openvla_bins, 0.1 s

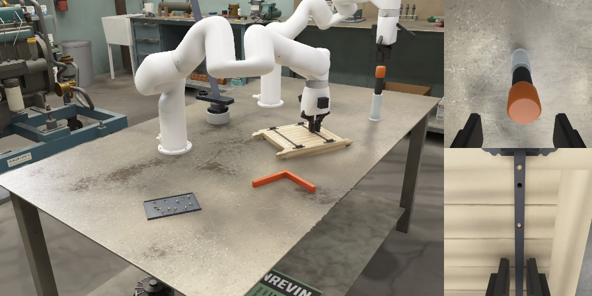R 347 -85 1528, 3 92 39, 94 -16 31, 15. L 648 -371 1636, 3 92 39, -64 32 -70, 62. Camera 596, -3 -92 -39

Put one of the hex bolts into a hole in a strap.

127 123 128 128 128 128 41 128 128 128 128 128 128 177
